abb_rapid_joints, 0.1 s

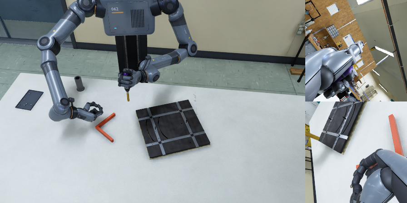R joints 46 52 -60 67 134 -83 3, 471 -181 75, -84 49 -21, 52 65 -55, 0, tips 17 40 107, 24 51 109, 6 44 68, -13 42 60. L joints 8 28 -45 118 33 8 82, 484 -73 300, -3 -97 26, -98 -3 -21, 0, tips 70 -94 79, 25 -47 84, 6 -36 73, -13 -37 72. Torso joints 656. Base. Camera 1411 43 1087, -69 5 -73, 7 100 0
T_ROB_R: MoveAbsJ [45.9,52.5,-60.3,66.9,134.4,-83.4,2.7], vmax, fine, tool0;
T_ROB_R: g_MoveTo 0.0;
T_ROB_R: Set_thumb [17.2,39.6,107.3];
T_ROB_R: Set_index [24.2,50.5,109.0];
T_ROB_R: Set_middle [5.6,43.6,68.2];
T_ROB_R: Set_ring [-13.4,41.6,60.1];
T_ROB_L: MoveAbsJ [7.8,28.5,-45.0,118.2,32.7,8.5,82.0], vmax, fine, tool0;
T_ROB_L: g_MoveTo 0.0;
T_ROB_L: Set_thumb [69.7,-93.6,79.1];
T_ROB_L: Set_index [24.6,-47.2,84.2];
T_ROB_L: Set_middle [5.6,-36.0,72.9];
T_ROB_L: Set_ring [-12.7,-36.9,71.9];
Set_torso [655.9];
Set_base [0.0,0.0,0.0];

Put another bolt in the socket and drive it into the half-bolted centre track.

T_ROB_R: MoveAbsJ [43.3,51.0,-58.6,68.9,140.0,-75.1,10.9], vmax, fine, tool0;
T_ROB_R: g_MoveTo 0.1;
T_ROB_R: Set_thumb [18.2,41.8,106.1];
T_ROB_R: Set_index [24.3,47.4,106.7];
T_ROB_R: Set_middle [5.6,43.6,68.1];
T_ROB_R: Set_ring [-13.2,41.7,60.0];
T_ROB_L: MoveAbsJ [8.7,24.9,-46.4,116.3,32.2,7.4,80.4], vmax, fine, tool0;
T_ROB_L: Set_thumb [67.2,-95.3,79.3];
T_ROB_L: Set_index [24.7,-47.0,82.0];
T_ROB_L: Set_middle [5.6,-37.5,68.5];
T_ROB_L: Set_ring [-12.7,-37.6,68.9];
